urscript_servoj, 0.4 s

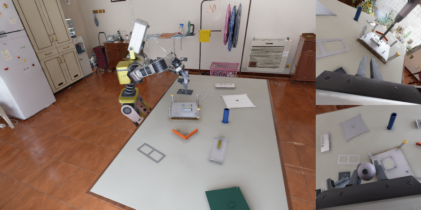R joints 120 39 -106 119 -103 84 -86, 471 -153 269, 55 -14 -82, -26 -97 0, 35. L joints 50 39 -66 89 -58 43 -51, 475 14 97, 8 -93 -37, -92 -21 33, 12. Torso joints 360. Base. Camera 296 -1560 873, -6 85 -52, 100 1 -9
servoj([2.0949, 0.6822, -1.8509, 2.0709, -1.7998, 1.4589, -1.4941]) # right
rq_move(175) # right
servoj([0.8738, 0.6762, -1.1546, 1.5495, -1.0132, 0.7502, -0.8869]) # left
rq_move(227) # left
set_torso([0.360])
set_base([0.000, 0.000, 0.0000])

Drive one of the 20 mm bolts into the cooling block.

servoj([2.0930, 0.8987, -1.8969, 2.1033, -1.8599, 1.4125, -1.6656]) # right
rq_move(221) # right
servoj([1.2596, 0.7767, -1.5936, 1.7599, -1.4146, 0.4750, 0.0830]) # left
rq_move(229) # left
set_base([0.000, 0.000, -0.0002])
